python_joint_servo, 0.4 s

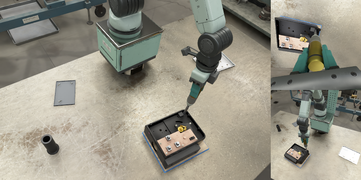R joints 2 26 6 114 -1 35 -11, 449 -3 244, 8 4 -100, -26 97 1, 34. Camera 662 -489 829, -46 40 -80, 57 82 8
arm.servo_j([0.040, 0.460, 0.103, 1.989, -0.021, 0.613, -0.193])
arm.gripper.move(0.034)

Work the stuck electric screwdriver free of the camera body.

arm.servo_j([0.028, 0.422, 0.084, 2.061, -0.051, 0.510, -0.177])
arm.gripper.move(0.000)
